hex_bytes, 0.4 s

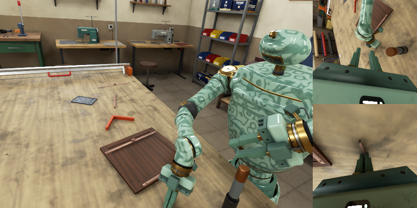R 87 579 400, -23 90 -36, 84 0 -55, 3. L 233 298 372, -63 64 43, 62 75 -21, 26. Base. Camera 598, 4 45 89, 100 -8 0

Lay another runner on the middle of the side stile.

7CB7FA791800800800FFF9F67A986C6C47D5D22AFE800800800
